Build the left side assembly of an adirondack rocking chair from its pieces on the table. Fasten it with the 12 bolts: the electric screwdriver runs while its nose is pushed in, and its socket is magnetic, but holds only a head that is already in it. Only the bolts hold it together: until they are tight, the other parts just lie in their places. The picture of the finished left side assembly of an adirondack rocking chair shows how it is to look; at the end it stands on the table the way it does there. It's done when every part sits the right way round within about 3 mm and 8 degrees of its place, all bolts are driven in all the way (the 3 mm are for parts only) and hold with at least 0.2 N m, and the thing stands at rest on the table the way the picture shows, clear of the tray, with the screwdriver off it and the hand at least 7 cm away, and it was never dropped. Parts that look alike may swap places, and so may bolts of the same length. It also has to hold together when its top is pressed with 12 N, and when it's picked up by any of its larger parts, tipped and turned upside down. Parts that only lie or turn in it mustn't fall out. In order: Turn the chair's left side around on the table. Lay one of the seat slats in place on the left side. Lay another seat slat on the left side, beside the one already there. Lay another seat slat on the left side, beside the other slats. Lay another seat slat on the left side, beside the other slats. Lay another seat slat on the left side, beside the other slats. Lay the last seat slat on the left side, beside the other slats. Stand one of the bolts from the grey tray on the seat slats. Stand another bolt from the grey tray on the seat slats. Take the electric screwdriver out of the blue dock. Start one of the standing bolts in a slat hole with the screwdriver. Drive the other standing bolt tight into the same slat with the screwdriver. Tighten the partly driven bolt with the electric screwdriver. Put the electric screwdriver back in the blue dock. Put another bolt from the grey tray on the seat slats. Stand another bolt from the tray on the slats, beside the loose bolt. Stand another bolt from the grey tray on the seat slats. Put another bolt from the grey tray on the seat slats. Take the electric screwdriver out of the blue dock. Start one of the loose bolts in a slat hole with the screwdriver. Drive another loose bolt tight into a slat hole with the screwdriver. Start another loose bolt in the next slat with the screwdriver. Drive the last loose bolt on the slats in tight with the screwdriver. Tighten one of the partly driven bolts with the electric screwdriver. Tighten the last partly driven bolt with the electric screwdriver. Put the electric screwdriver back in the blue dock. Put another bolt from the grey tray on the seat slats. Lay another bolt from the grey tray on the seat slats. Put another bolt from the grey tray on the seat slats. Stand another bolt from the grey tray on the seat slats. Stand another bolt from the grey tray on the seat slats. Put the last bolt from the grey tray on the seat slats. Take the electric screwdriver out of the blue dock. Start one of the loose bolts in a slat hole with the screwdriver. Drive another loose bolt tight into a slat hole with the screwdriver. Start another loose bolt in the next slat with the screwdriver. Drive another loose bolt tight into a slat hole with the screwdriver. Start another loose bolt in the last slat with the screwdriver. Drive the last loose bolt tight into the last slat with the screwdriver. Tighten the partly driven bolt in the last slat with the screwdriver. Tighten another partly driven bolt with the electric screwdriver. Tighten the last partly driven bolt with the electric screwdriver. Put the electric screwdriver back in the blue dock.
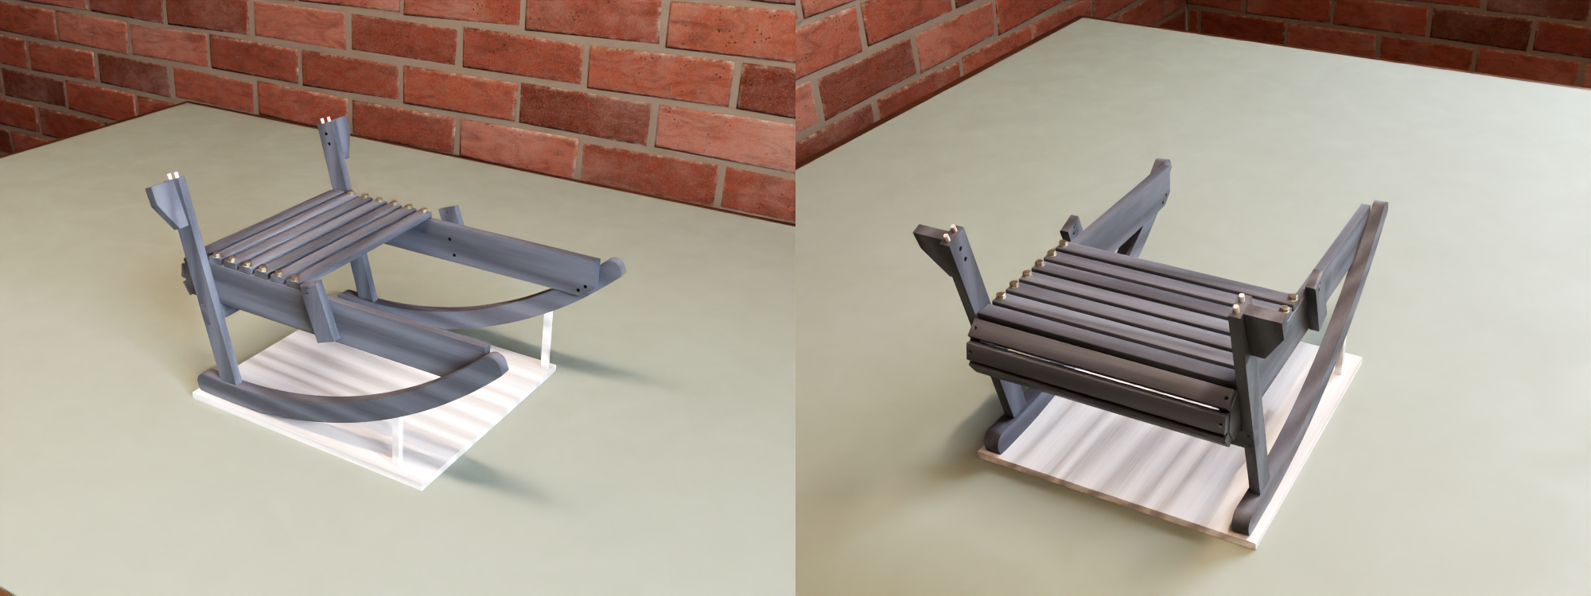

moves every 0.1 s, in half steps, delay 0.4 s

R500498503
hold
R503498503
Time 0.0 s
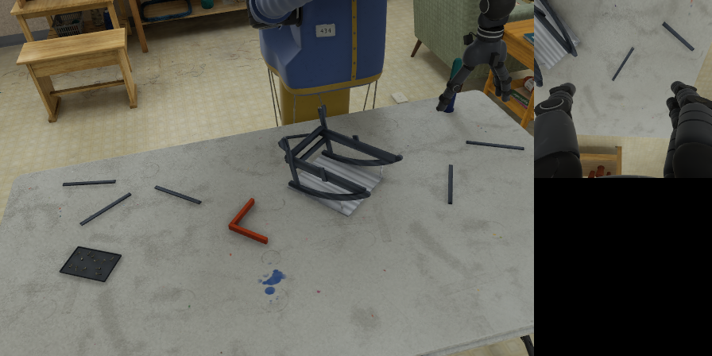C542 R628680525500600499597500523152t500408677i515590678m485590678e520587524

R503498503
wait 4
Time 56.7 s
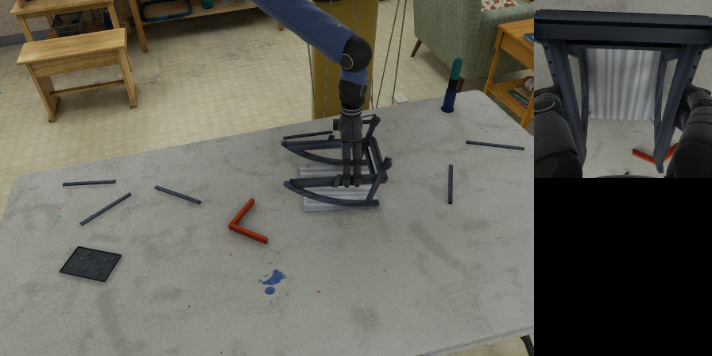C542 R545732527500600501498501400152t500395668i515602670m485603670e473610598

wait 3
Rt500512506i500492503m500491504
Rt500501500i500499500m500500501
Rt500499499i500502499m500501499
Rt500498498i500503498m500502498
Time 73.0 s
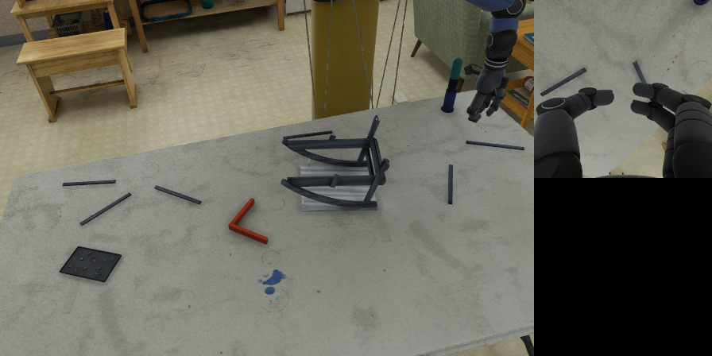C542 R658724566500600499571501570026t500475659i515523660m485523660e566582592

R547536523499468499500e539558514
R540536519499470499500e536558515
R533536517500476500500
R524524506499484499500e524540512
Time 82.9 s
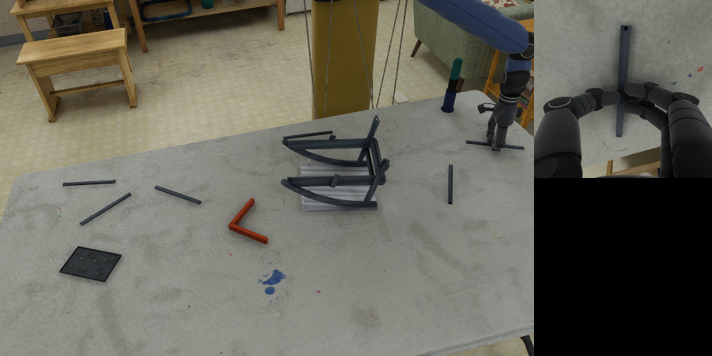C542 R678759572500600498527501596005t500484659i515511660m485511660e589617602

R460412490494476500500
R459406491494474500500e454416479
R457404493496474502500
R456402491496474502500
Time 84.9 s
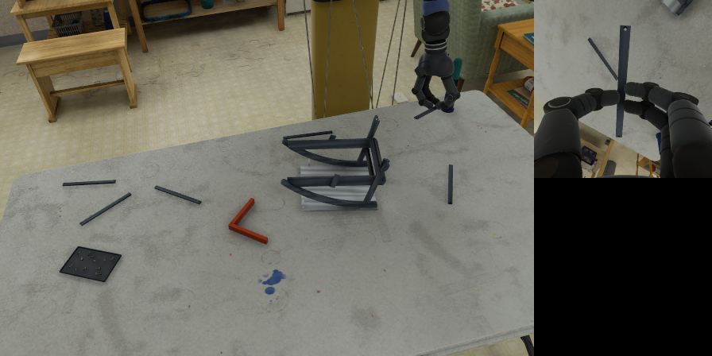C542 R612705553514597482442523578005t500484659i515511660m485511660e516560591

R399496473497474494500
R402494473497474494500
R403498474497474494500e398530533
R403498474497474494500e384560536
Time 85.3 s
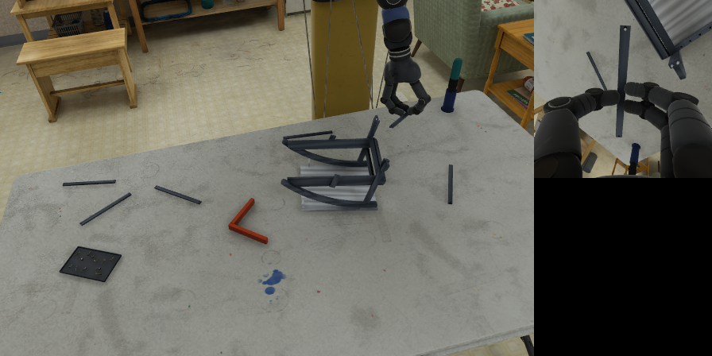C542 R589705548520596481428528564005t500484659i515511660m485511660e492559596

R400498474497474494500e378582542
R399502473497474494500e391586545
R400508472497472494500e408584545
R404510473497472494500
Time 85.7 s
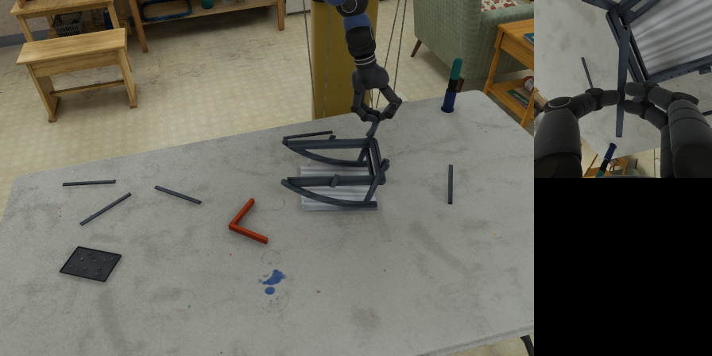C542 R567705542528595484418532547005t500484659i515511660m485511660e470561603

R407514473497474494500
R412522474497474494500m500496499e462542522
R413528476497474494500
R423530479498478496500i500496497
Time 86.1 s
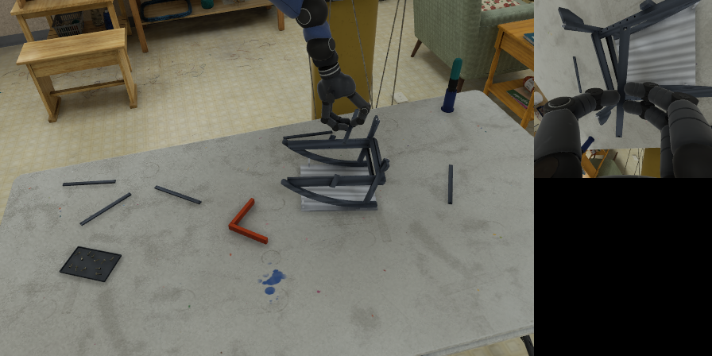C542 R544707536535593488411537529005t500484659i515511660m485511660e446578614

R442526483498484496500
R461516488500488497500
R476510494500492500500
R489502497
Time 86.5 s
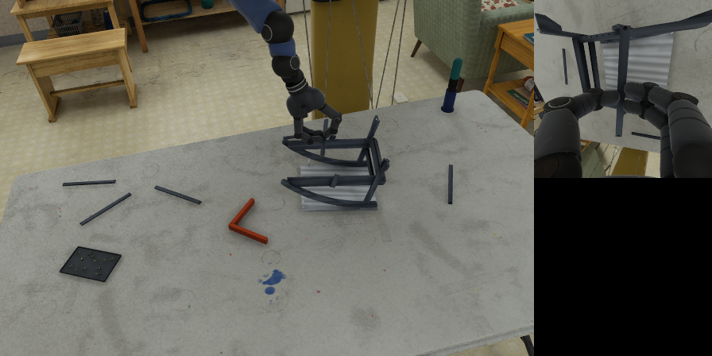C542 R527711531540592493409540512005t500484659i515511660m485511660e437585620

hold
Ri500496498
hold
hold
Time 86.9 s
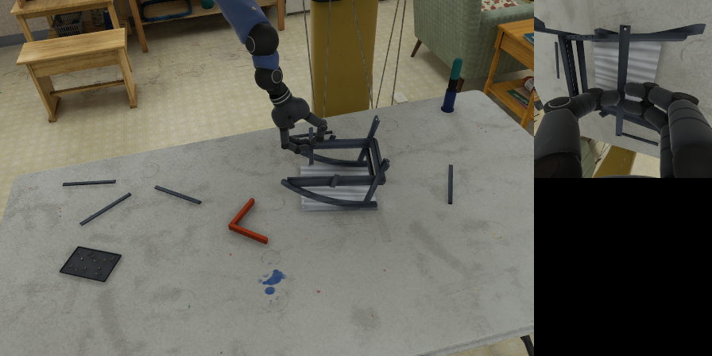C542 R517716528542591497409542503005t500484659i515511660m485511660e436587620

hold
hold
R501496501499498499500
hold
R502498504500500500500
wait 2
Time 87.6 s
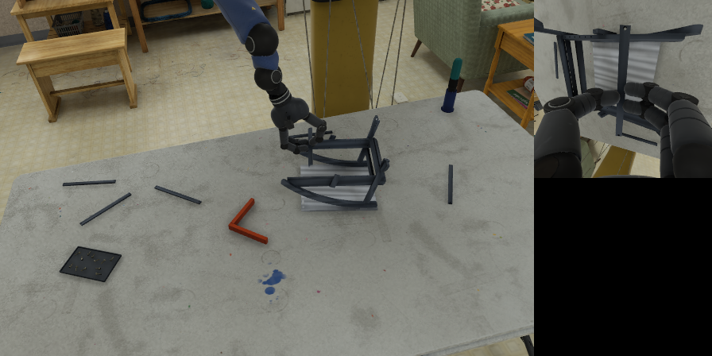C542 R516717528542591497409542503005t500484659i515511660m485511660e437587620

hold
hold
hold
Rm500496498
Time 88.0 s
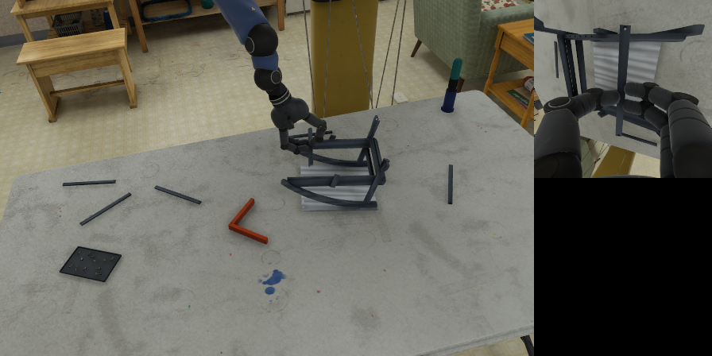C542 R516717528542591497409542502005t500484659i515511660m485511660e436588620

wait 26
Rm500496497
hold
hold
hold
Rm500496498
hold
hold
hold
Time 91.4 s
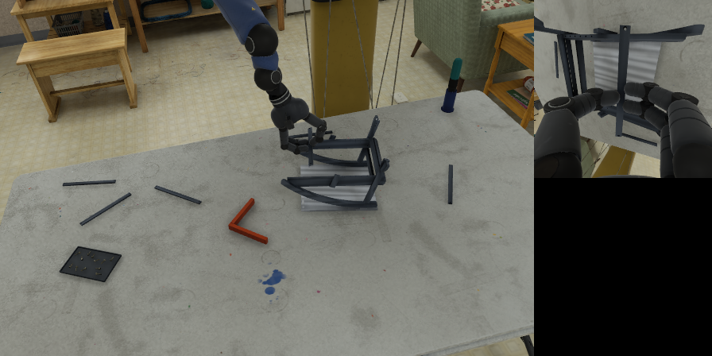C542 R516717528542591497409542502005t500484659i515511660m485511660e436587620

Rt500505497
Ri500497499
hold
hold
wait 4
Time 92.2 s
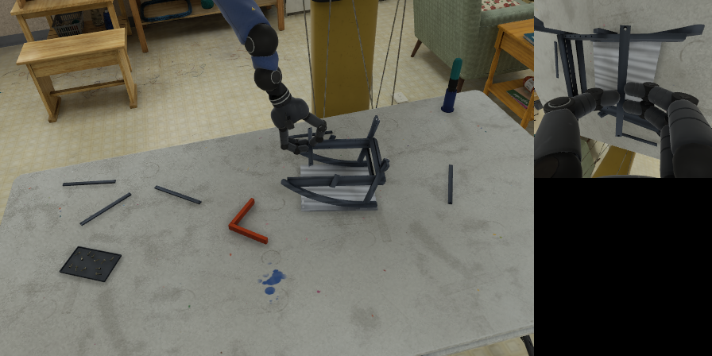C542 R516717528542591497409542502005t500484659i515511660m485511660e436587620

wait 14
R500496503500500497500
R499498501500500494500
R499500501501500487500
R499502501501500479500
R499506501499500472500
R497508503500500465500
R497508503500500462500
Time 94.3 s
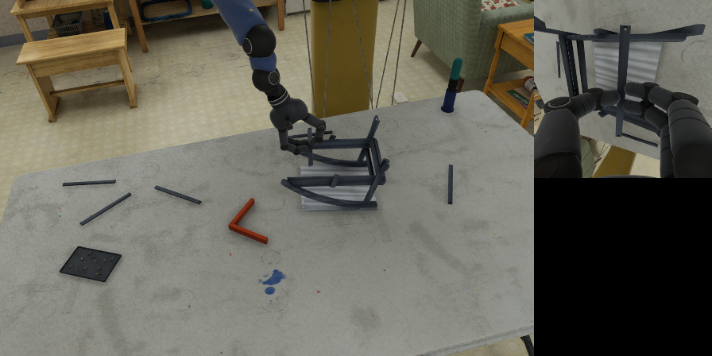C542 R516717528544590497410544502005t500484659i515511660m485511660e436588620

R497510503500500462500
R500510503500500459500
R499508504500500459500
R496508504500500462500
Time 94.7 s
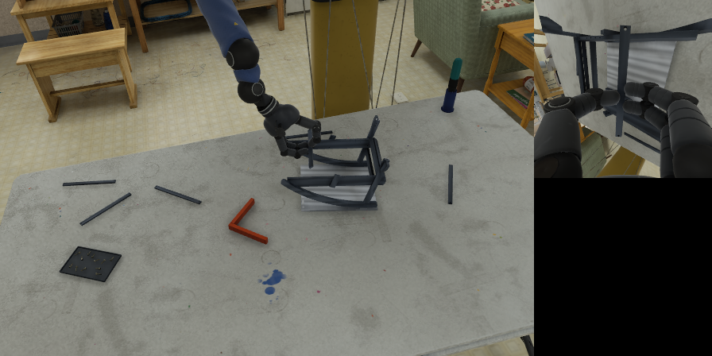C542 R516719528563577498423563502005t500484659i515511660m485511660e431595624

R499508504499500463500
R500510503499500463500i500496498
R500510503500500465500e513582507
R500512503500502465500
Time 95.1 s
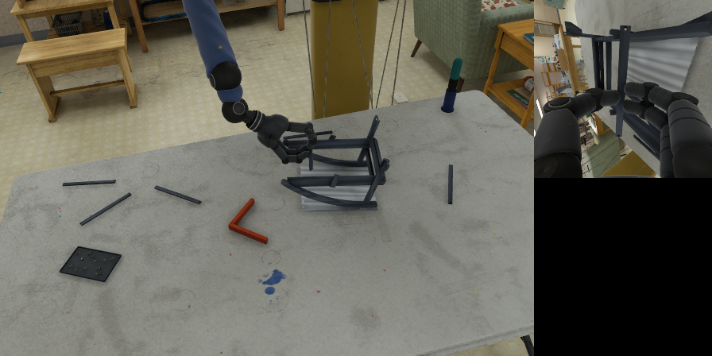C542 R516721528582557499443582502005t500484659i515511660m485511660e428607629

R502512504499502466500e521592509
R500512506499502469500
R503510506499500469500
R502512507499502469500
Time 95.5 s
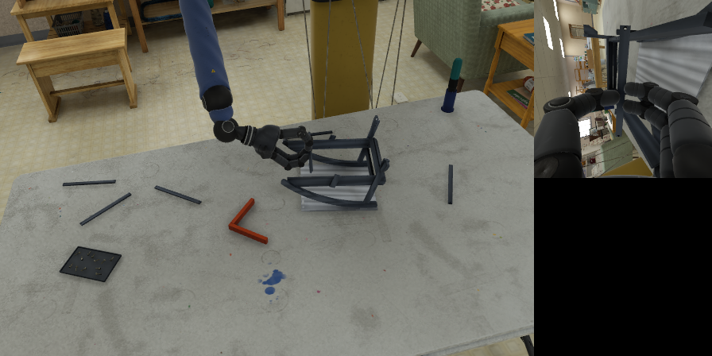C542 R516723528594534500466594502005t500484659i515511660m485511660e428621631

R503512506499502472500
R500508503499502477500
R502504504501500484500
hold
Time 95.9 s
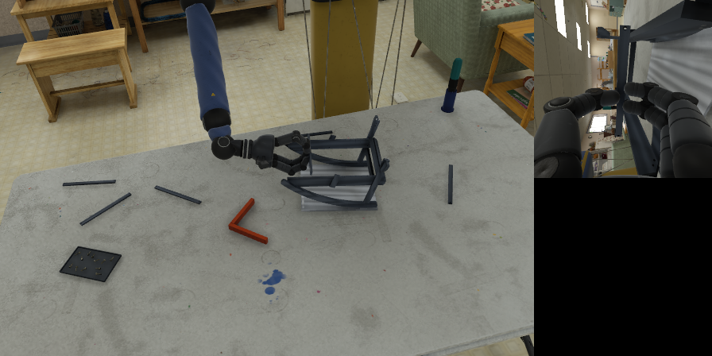C542 R516725528599513500487599501004t500484659i515511660m485511660e432638633

R503496503
hold
hold
hold
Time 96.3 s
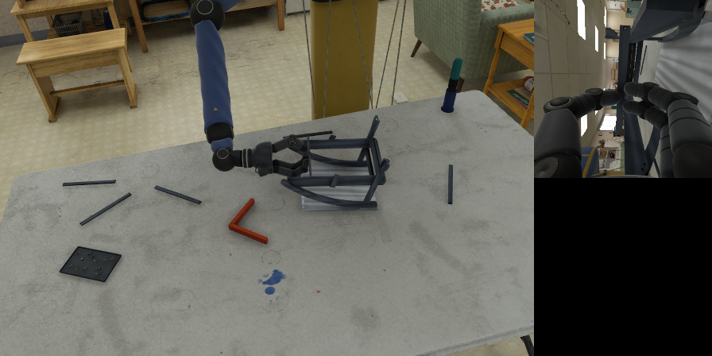C542 R515727528600500499500600501004t500484659i515511660m485511660e437654637

hold
R501498501
R501502501
R503504500
R503504500
R503502503i500497498
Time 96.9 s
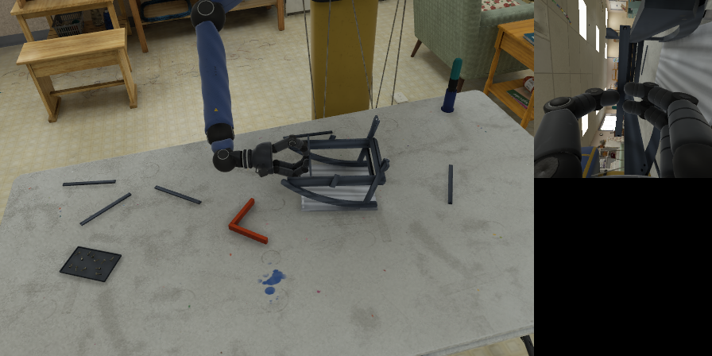C542 R515727528600499499501600501004t500484659i515511660m485511660e438655637

hold
Rm500498499
Ri500499499
hold
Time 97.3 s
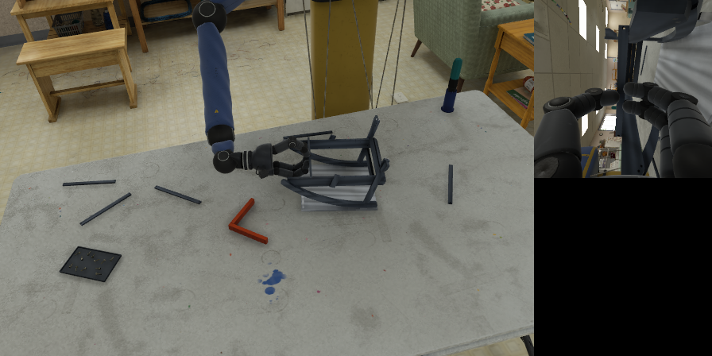C542 R515728528600499499501600501004t500483659i515510660m485510660e439656636

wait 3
Rt500503499m500499500
R503502503500502500500t500499500i500501500m500501500
Rt500498500i500502500m500502500
hold
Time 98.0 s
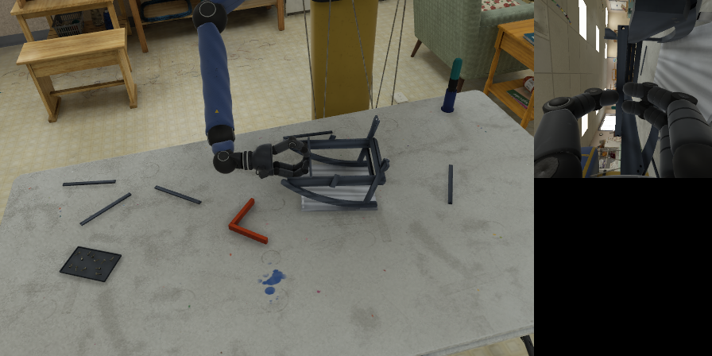C542 R515728528600499499501600501004t500483659i515509659m485509660e439656636

hold
R502496504
R499496504t500501499
R497496503
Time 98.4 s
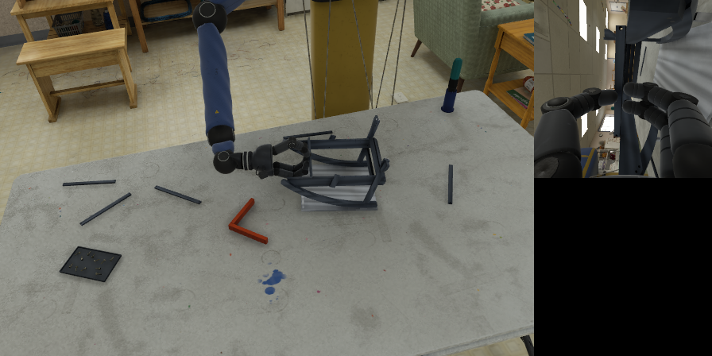C542 R516729528600499498501600501008t500480660i515510659m485510660e439657637

R497496503
R496498502
R493498502t500501499
R492496503t500502499
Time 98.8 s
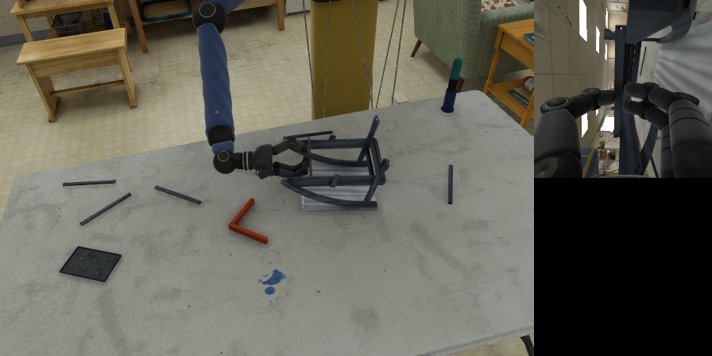C542 R515729528600499498501600501009t500480660i515511659m485511660e439657637

R489496503
R486496503t500500499i500502500m500502500
R486492503499500504500t500492499i500512500m500512500
R484488502500500508500t500493500i500512501
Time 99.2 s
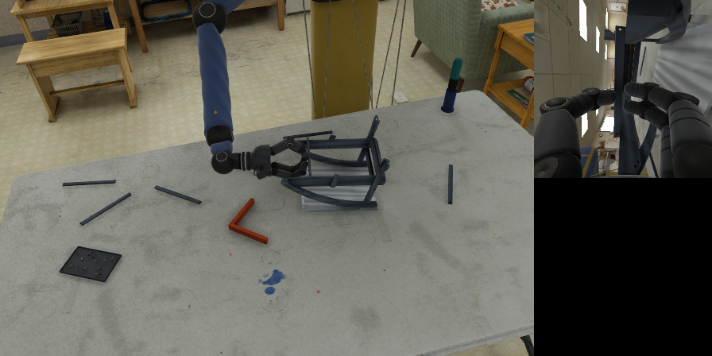C542 R514729528600499498501600501009t500479660i515511659m485511660e439657637

R482480502499498516500t500496500
R482476502499498524500
R483474500499500527500
R487476502501500528500
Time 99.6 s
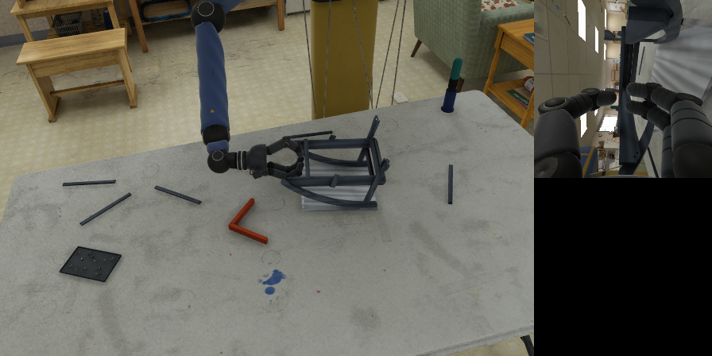C542 R510729528600501498499600501018t500477658i515517659m485517660e438656637

R492478503501500528500e481418485
R494480503499500530500
R499484504499498530500e494430483
R501484501499498533500e500438483
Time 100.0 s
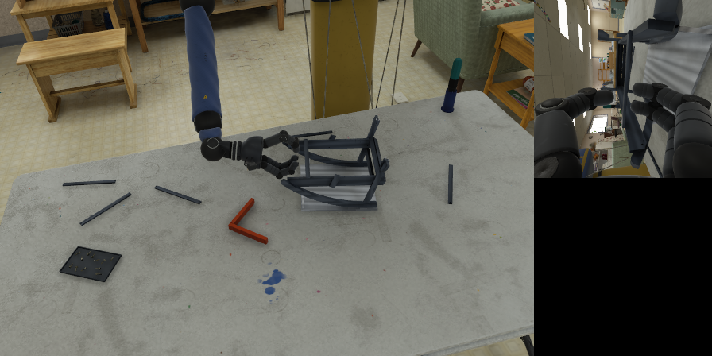C542 R507725528599517498483599501026t500475659i515523660m485523660e431641635

R509488503500498535500
R511488503500498538500e509442479
R514490502500498541500
R513490504500498541500
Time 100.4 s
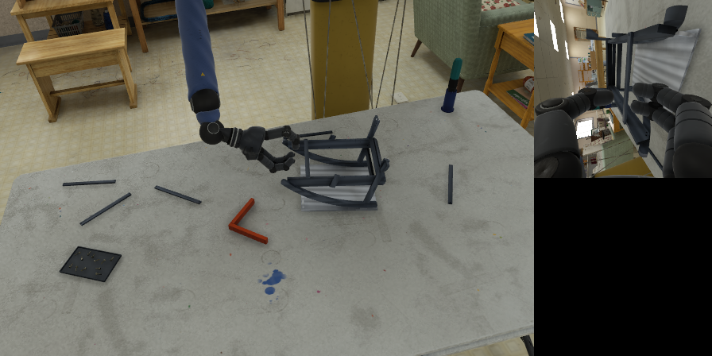C542 R505723528594534498466594501026t500475659i515523660m485523660e426622633

R513488501500500541500
R514490502500500541500
R517492502500498541500
R518492501501498540500
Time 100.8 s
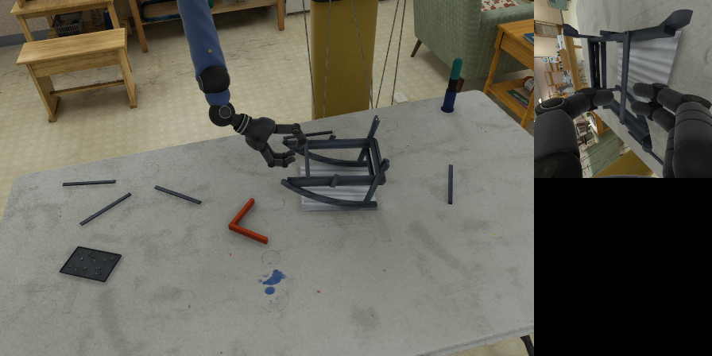C542 R507722528580560499440580501026t500475659i515523660m485523660e425609631

R516492501501500540500
R517492502500500541500
R517492502500500541500
R518492501501500540500
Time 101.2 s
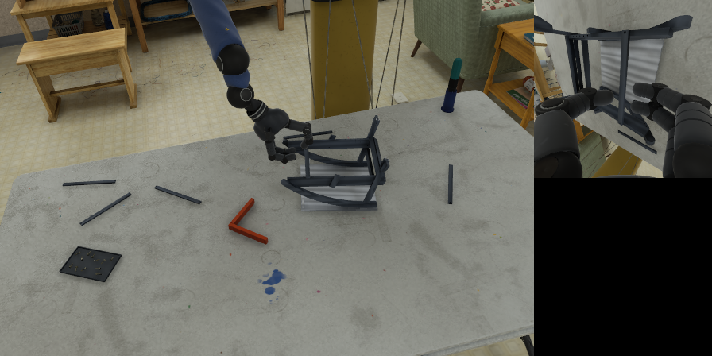C542 R509722528559581498419559502026t500475659i515523660m485523660e429597626

R518492501500500538500e564492453
R518494501500498538500
R517498502500500535500
R518498501499500530500
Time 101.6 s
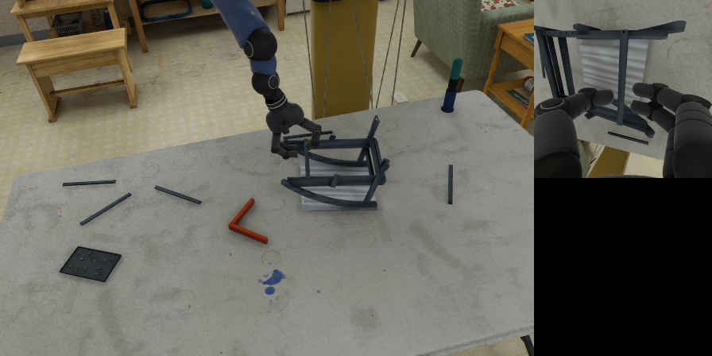C542 R511721528533594499406534502026t500475659i515523660m485523660e437589619

R514494500499500521500
R510496501499500513500
R506498503500500506500
hold
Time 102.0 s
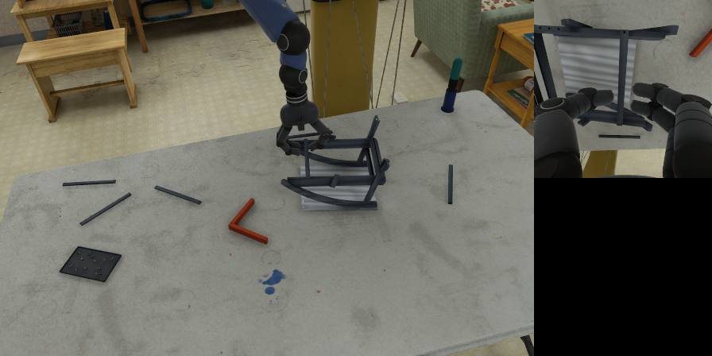C542 R513721528508600499400508502026t500475659i515523660m485523660e449585610

hold
hold
hold
hold
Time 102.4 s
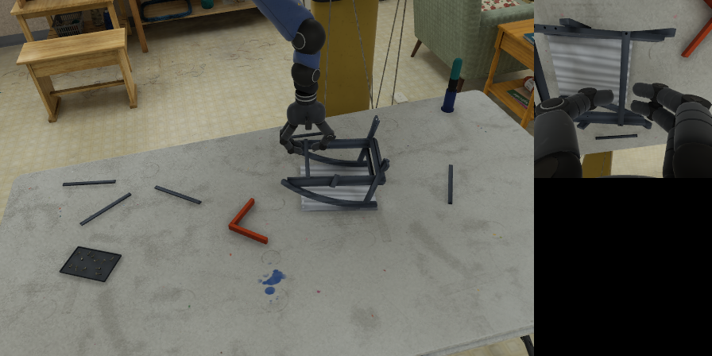C542 R514720528500600499400500502026t500475659i515523660m485523660e456583606

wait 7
R500496503
hold
hold
R502502504
R502508504
R500516503
R497520503500498500500
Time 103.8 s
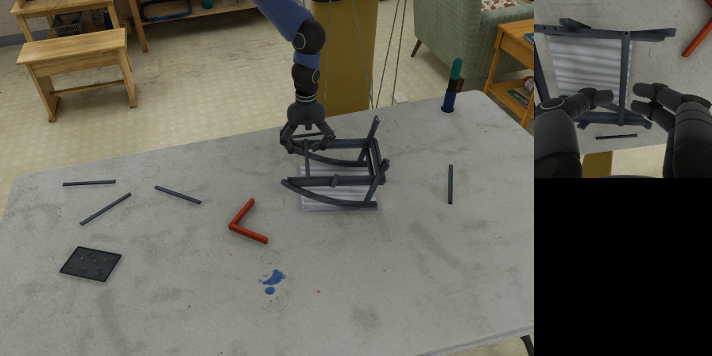C542 R514721528500600499400500502026t500475659i515523660m485523660e456583606

R499520504
R502518504
R502512504
R502504504
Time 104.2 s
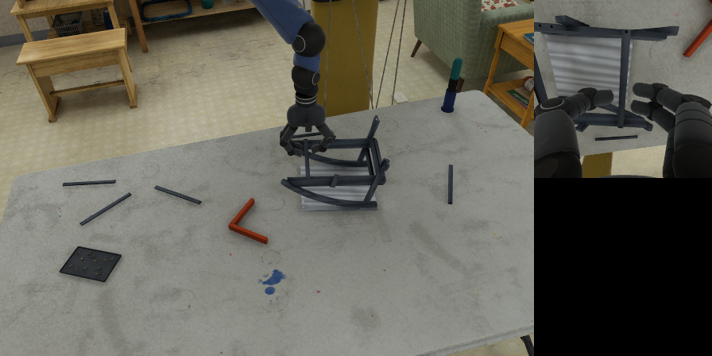C542 R514723528500600499400500502026t500475659i515523660m485523660e457584606

R501500501
hold
hold
Rt500503500i500498500m500499500
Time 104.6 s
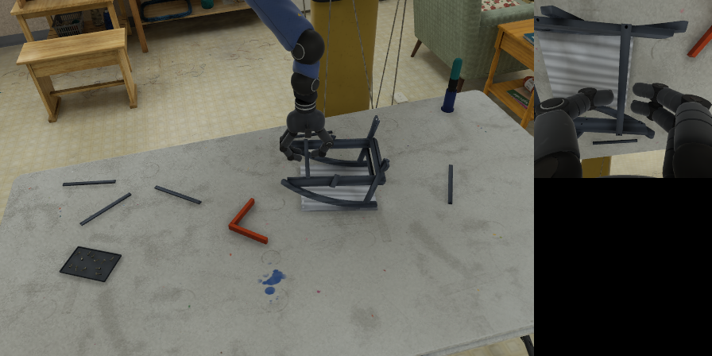C542 R513728528500600499400500501026t500475659i515523660m485523660e457587605

Rt500507500i500495500m500495500
Rt500506500
Rt500504500i500495500m500495500
Rt500502500i500495500m500495500
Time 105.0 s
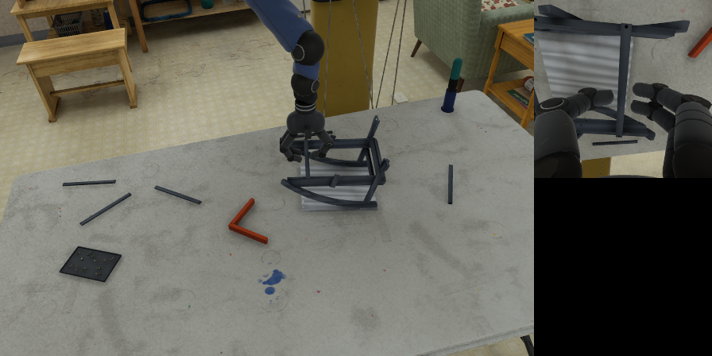C542 R514728528500600499400500501026t500475659i515523660m485523660e457587605

Rt500502500i500495500m500495500
Rt500503500i500495500m500495500
Rt500504500i500495500m500495500
Rt500504500i500495500m500495500
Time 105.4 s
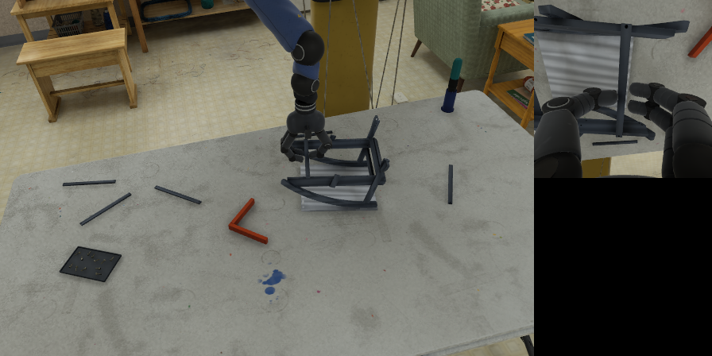C542 R514728528500600499400500501014t500481659i515518660m485518660e457587605

Rt500500499i500499499m500500499
Rt500502498i500498498m500499499
hold
Rt500503498i500498499m500498499
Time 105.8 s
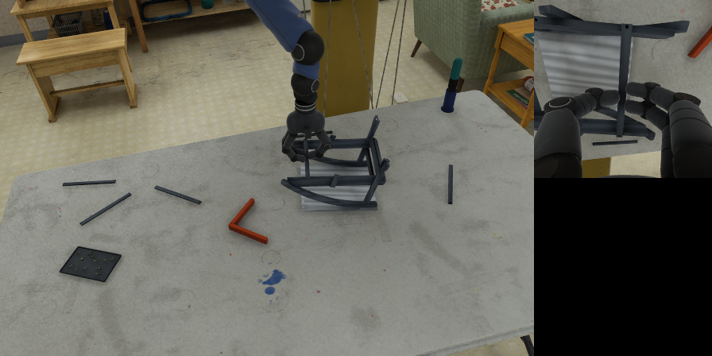C542 R513728528500600499400500501007t500484659i515513661m485513660e457587605

hold
Ri500497499m500497499
Rt500504498
Ri500496499
Rt500505498m500496499
hold
hold
Ri500496498
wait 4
Rm500496498
R502496504
hold
R506490503
R510480501500500497500
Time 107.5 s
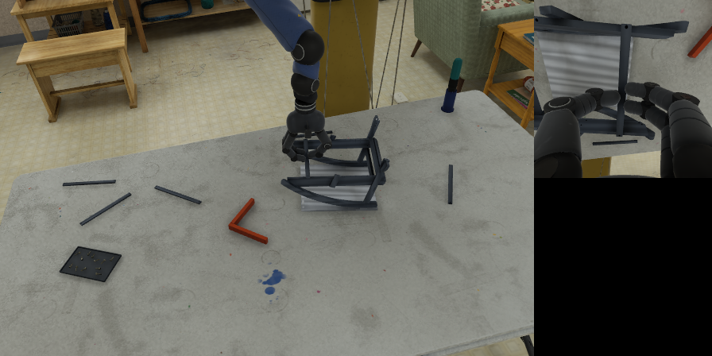C542 R513728528500600499400500501005t500484659i515512660m485512660e457587605

R523472502500500494500
R537468505501500493500
R555468506501500490500
R574468501501502487500
